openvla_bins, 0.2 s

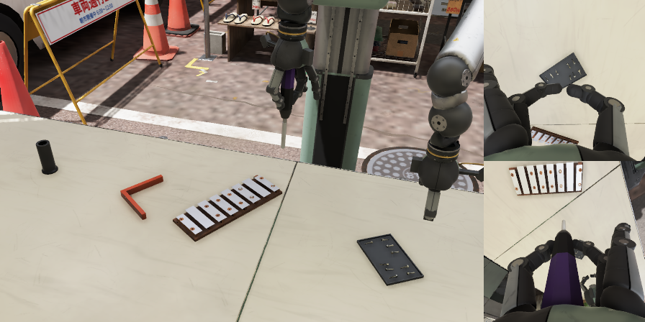R 104 -139 1032, -1 84 54, 74 -36 57, 22, tips 0 -22 144, 23 85 143, 0 18 145, -23 78 145. L 409 113 989, 5 84 54, -39 51 -77, 6, tips 0 12 129, 23 -102 129, 0 -11 131, -23 -101 131. Base. Camera 808, 1 -83 -56

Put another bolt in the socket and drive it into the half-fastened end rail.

128 143 137 128 128 128 15 128 128 128 128 128 128 128 128 128 128 128 128 128 143 138 128 128 128 12 128 128 128 128 128 128 128 128 128 128 128 128 128 128 128
